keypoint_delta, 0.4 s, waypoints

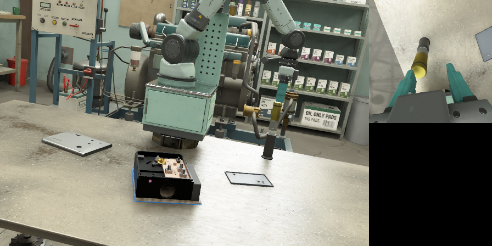R 405 246 1484, -2 100 1, -21 0 -98, 58. Camera 501, 4 26 97, 99 -14 0

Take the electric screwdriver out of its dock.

R502497525499499499508499497
